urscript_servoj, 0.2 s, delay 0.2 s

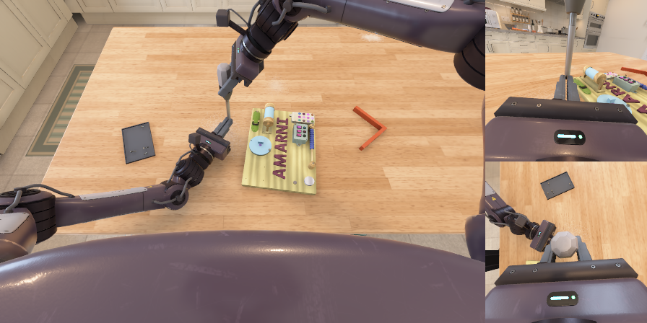R joints 98 22 -100 79 -53 25 66, 564 50 225, 0 57 -82, 100 0 1, 34. L joints 34 39 -92 89 48 -3 -130, 560 47 77, 86 -50 0, -50 -86 0, 3. Torso joints 708. Base. Head 0 62. Camera 121 1 639, 47 0 -89, 0 -100 0
servoj([1.7135, 0.3916, -1.7454, 1.3867, -0.9183, 0.4375, 1.1560]) # right
rq_move(176) # right
servoj([0.6016, 0.6778, -1.6046, 1.5562, 0.8352, -0.0547, -2.2609]) # left
rq_move(248) # left
set_torso([0.708])
set_base([0.000, 0.000, 0.0000])
set_head([-0.0012, 1.0823])

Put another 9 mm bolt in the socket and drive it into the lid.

servoj([1.7206, 0.3870, -1.7429, 1.3740, -0.9296, 0.4548, 1.1558]) # right
rq_move(255) # right
servoj([0.6016, 0.6784, -1.6043, 1.5567, 0.8402, -0.0503, -2.2645]) # left
rq_move(242) # left
set_base([0.000, 0.000, 0.0003])
set_head([-0.0005, 1.0795])
